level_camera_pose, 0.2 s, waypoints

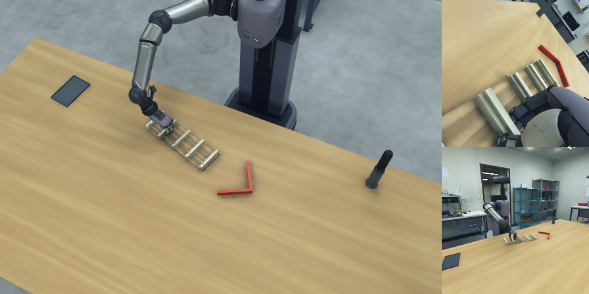R -232 1528 1046, 1 100 1, 87 0 -50, 10, tips 12 25 105, 17 49 106, 3 48 105, -11 45 103. Base. Camera 1552, -1 85 53, 100 1 0
R442882511501600501587500450010t500500500i500500500m500500500r500500500 B500500500

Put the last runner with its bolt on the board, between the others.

R442882511501600501587500450000t499512496i500493498m500498499r501498499
